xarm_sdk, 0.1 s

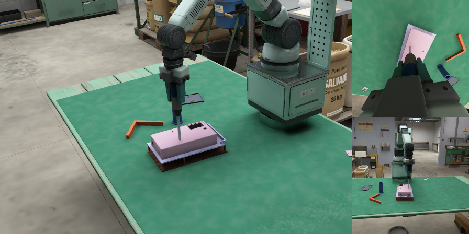R 511 25 255, 1 0 -100, 41 -91 0, 35. Camera 1069 1182 854, -38 -80 -46, -88 46 -8
arm.set_servo_cartesian([510.6, 25.4, 255.4, -180.0, -0.5, 24.2])
arm.set_gripper_position(317)

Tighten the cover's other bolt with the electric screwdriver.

arm.set_gripper_position(227)
